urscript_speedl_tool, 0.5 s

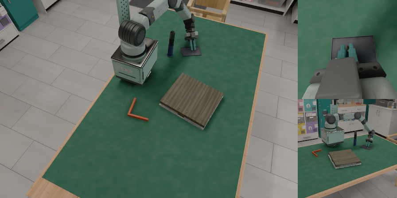R 341 1084 1201, 16 64 -75, -98 0 -21, 13. Camera 1108, 0 83 56, 100 0 0

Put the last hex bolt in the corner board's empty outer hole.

speedl(in_tool([-0.005, 0.001, 0.005, 0.00, 0.00, 0.00]), a=5)
rq_move(255)
